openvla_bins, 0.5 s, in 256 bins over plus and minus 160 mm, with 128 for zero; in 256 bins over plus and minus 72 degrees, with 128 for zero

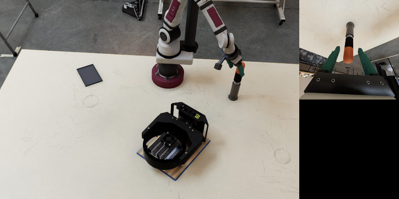R 399 -137 1578, 38 41 83, -58 -59 56, 60. Camera 1267, 0 -68 -73

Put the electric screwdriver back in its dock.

125 125 122 128 128 128 191
